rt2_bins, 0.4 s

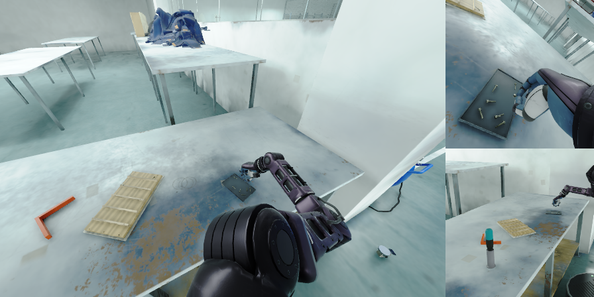R 138 -576 56, 8 13 -99, 84 -55 0, 0, tips 14 33 90, 16 44 92, 6 36 58, -8 35 52, -18 34 47. Base. Head -70 39. Camera 77 -84 639, 26 -73 -63, -94 -33 0

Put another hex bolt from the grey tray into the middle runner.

0 128 128 135 128 128 128 255 128 128 128 128 128 128 128 128 128 128 128 128 129 127 129 128 128 128 128 128
